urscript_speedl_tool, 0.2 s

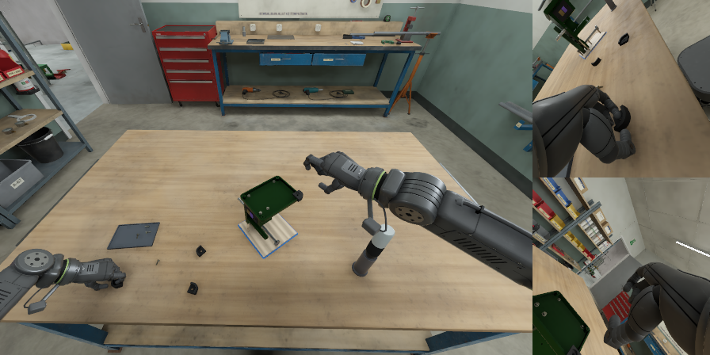R 108 336 352, -46 73 51, -62 -67 41, 25, tips 13 13 91, 13 65 92, 5 36 62, -8 34 55, -18 32 50. L -461 668 231, 0 100 0, -92 0 -39, 10, tips 14 -24 91, 15 -55 91, 6 -36 62, -8 -34 56, -17 -32 50. Base. Camera 671, 0 69 72, 100 0 0

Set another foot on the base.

speedl(in_tool([0.020, 0.019, -0.078, -0.69, -0.01, -0.19]), a=5) # right
rq_move(175) # right
set_thumb([0.000, 0.000, 0.000]) # right
set_index([0.000, 0.000, 0.000]) # right
set_middle([0.000, 0.000, 0.000]) # right
set_ring([0.000, 0.000, 0.000]) # right
set_little([0.000, 0.000, 0.000]) # right
speedl(in_tool([0.000, 0.000, 0.000, 0.00, 0.00, 0.00]), a=5) # left
rq_move(226) # left
set_thumb([0.000, 0.000, 0.000]) # left
set_index([0.000, 0.000, 0.000]) # left
set_middle([0.000, 0.000, 0.000]) # left
set_ring([0.000, 0.000, 0.000]) # left
set_little([0.000, 0.000, 0.000]) # left
set_base([0.000, 0.000, 0.00])
